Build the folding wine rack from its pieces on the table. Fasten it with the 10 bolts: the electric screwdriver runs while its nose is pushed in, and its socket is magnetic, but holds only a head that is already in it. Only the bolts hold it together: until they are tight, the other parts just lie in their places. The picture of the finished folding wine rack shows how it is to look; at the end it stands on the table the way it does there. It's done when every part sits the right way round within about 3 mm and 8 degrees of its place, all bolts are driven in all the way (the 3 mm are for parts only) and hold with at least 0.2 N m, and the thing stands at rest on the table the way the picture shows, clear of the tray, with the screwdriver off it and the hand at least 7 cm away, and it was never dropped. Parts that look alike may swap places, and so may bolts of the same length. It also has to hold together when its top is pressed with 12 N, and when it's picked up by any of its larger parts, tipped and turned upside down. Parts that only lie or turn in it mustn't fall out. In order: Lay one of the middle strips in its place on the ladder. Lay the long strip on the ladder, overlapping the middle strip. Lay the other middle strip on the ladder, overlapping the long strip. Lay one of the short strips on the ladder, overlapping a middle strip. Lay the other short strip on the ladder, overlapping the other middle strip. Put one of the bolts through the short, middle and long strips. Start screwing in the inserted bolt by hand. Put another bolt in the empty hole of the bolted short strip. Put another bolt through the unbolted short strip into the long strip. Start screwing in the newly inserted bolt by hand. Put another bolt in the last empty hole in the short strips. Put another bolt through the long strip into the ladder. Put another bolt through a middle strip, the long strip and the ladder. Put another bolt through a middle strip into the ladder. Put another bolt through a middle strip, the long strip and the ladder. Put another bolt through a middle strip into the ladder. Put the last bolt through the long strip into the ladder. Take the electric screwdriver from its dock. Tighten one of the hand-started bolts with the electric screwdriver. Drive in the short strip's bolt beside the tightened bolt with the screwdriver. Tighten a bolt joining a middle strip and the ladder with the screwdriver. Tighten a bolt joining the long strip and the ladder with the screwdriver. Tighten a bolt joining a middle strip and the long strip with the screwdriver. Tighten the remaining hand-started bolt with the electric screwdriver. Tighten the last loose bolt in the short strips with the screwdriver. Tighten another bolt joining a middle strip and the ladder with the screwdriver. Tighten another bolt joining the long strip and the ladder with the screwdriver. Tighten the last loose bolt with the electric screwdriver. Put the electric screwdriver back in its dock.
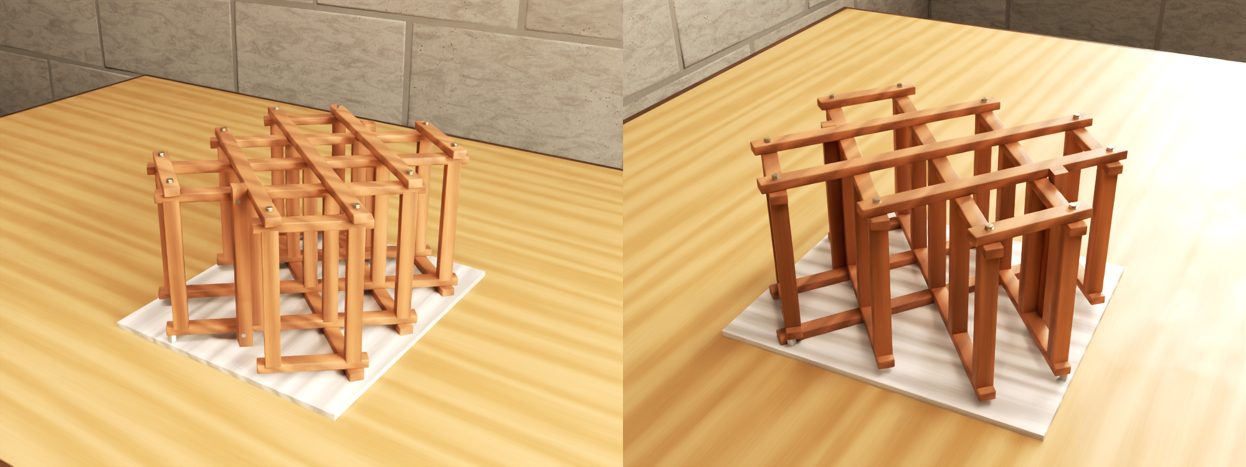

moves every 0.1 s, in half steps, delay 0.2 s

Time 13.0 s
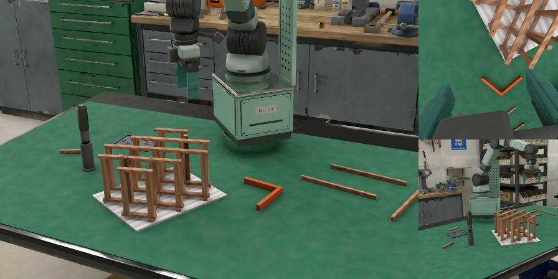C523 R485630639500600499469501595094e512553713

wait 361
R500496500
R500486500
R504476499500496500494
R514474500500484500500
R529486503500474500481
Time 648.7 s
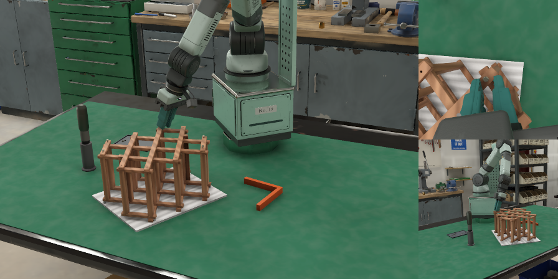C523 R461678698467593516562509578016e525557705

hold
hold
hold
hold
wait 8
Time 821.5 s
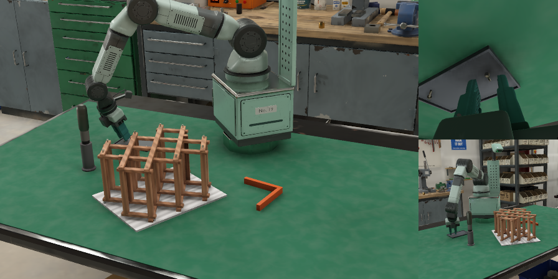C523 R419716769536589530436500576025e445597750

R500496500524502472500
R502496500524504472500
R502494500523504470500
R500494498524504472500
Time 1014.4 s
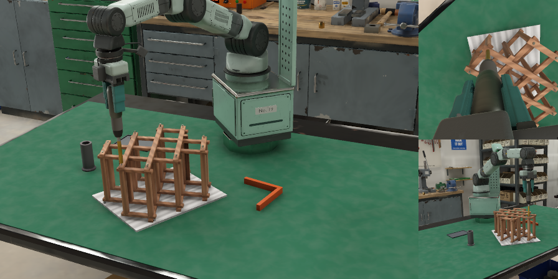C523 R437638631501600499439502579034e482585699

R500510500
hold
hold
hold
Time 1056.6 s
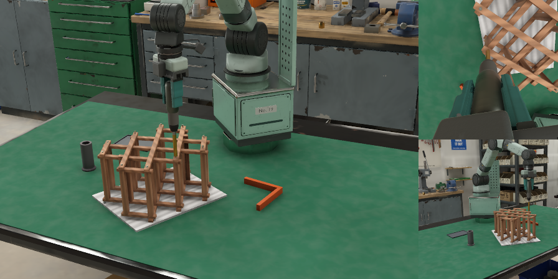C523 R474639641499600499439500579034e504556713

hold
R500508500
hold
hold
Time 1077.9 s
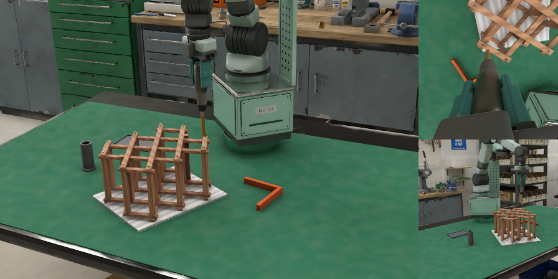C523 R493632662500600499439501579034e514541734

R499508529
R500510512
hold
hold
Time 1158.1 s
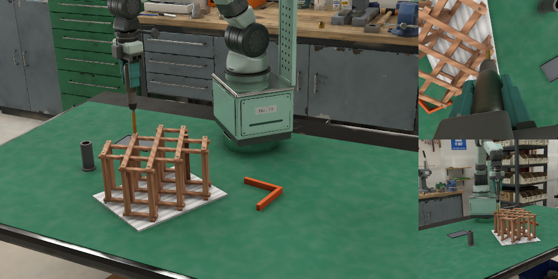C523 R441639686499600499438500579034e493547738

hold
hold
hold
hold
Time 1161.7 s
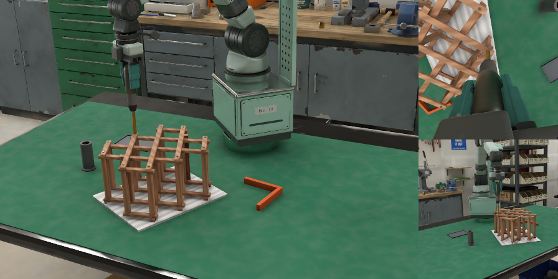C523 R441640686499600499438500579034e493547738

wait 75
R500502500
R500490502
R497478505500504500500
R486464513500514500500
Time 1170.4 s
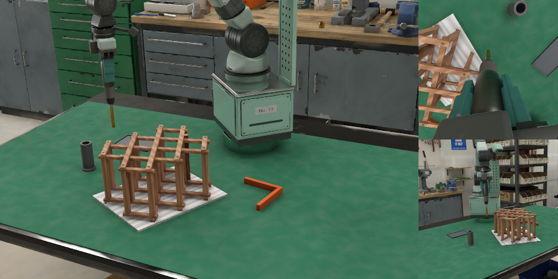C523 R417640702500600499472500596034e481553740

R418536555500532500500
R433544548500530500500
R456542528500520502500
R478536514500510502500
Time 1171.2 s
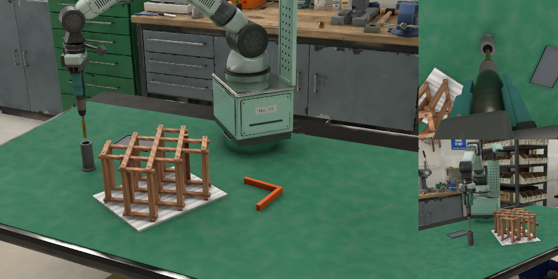C523 R395655716499600500504500600034e466565741

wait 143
R500500500
R500512500
R500526500
R500544500498500500500
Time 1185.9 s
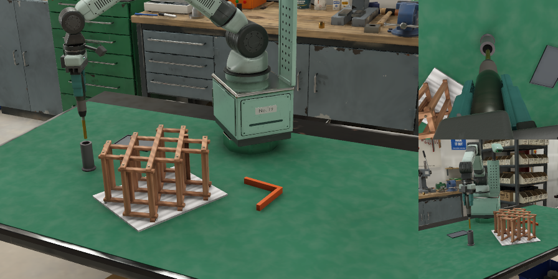C523 R395655716499600500504500600034e466565741

R500556500
R502572500
R500572500
R500560500
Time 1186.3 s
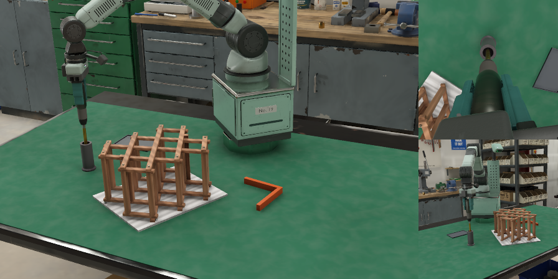C523 R395666716499600499504501600034e463570740

R500540500
R500526500
R500518500
R500512500
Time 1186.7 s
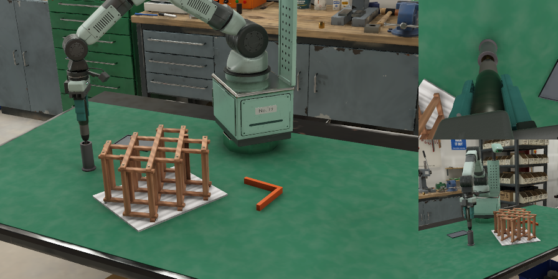C523 R395677716499600499504501600034e460574739

R500510500
R500506500
R500504500
hold
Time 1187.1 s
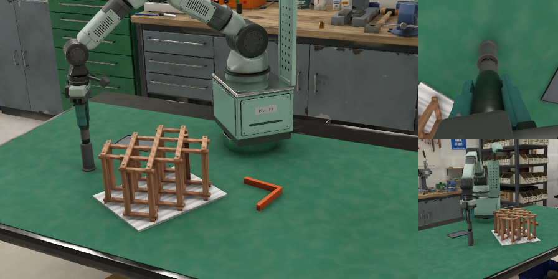C523 R395681716499600499504501600034e459576739

hold
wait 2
Re503502491
R500500500500500500522
hold
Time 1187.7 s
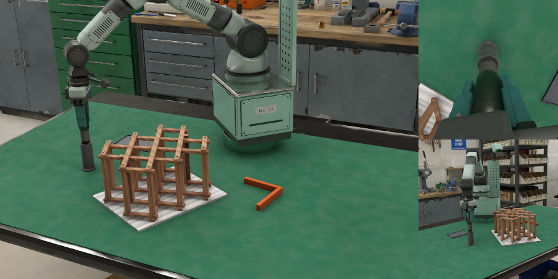C523 R395681716499600499504501600034e459576738

hold
hold
hold
R502494500
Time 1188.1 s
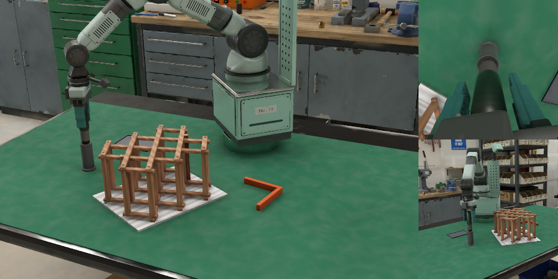C523 R395681716499600499504501600056e459576738

R502486500
R500470500
R500454500
R498438500
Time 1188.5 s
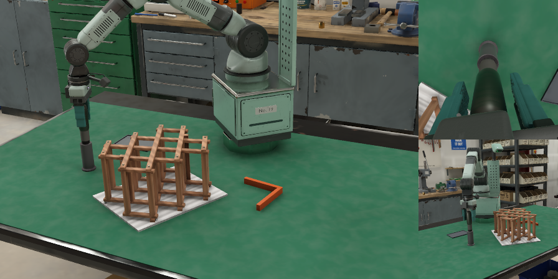C523 R395679716499600499504501600056e460574738

R498428500
R498430498
R500440498
R502456500
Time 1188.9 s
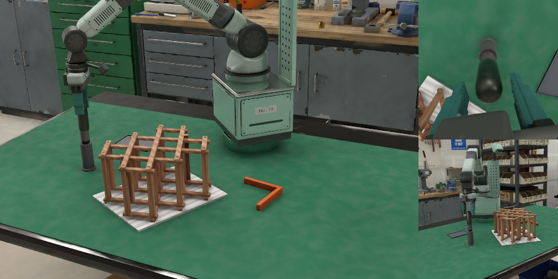C523 R395666716499600499504501600056e464568740

R500472500
R500486500
hold
hold
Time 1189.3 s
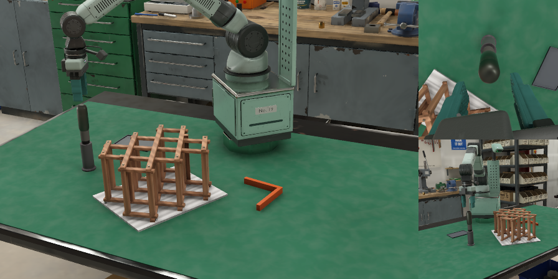C523 R395658716499600499504501600056e466566740

hold
hold
hold
hold
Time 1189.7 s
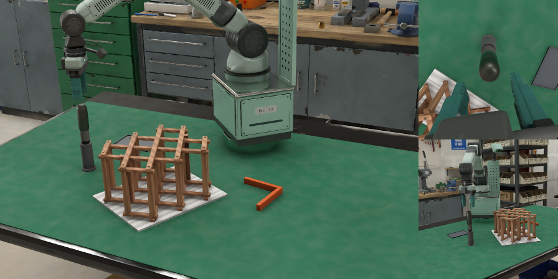C523 R395657716499600499504501600056e466566740

hold
hold
hold
hold
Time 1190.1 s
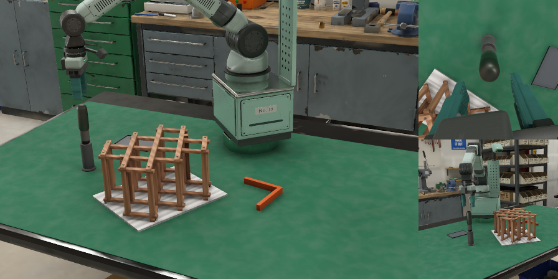C523 R395657716499600499504501600056e466566740

hold
hold
hold
hold
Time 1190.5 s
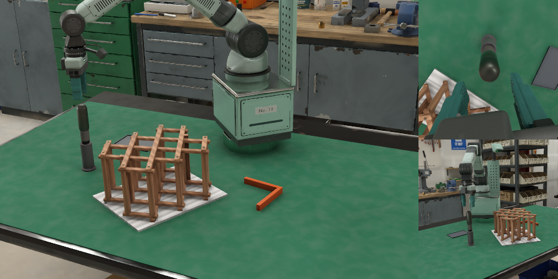C523 R395657716499600499504501600056e466566740

done
